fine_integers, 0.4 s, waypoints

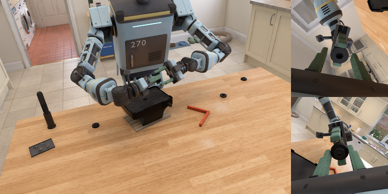R 480 -70 1037, -37 93 1, 66 26 71, 39. L 472 -54 1036, 37 -93 -1, 66 27 -70, 54. Base. Camera 1404 -366 1550, -82 21 -53, 29 95 -7
47961,-7021,103678,-3555,-17553,-15061,3922,47227,-5396,103608,3686,17679,-14962,5443,0,0,0

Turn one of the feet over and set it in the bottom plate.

47913,-7056,103764,-3652,-17573,-15017,2981,47226,-5333,103619,3675,17678,-14955,1711,-21,33,5
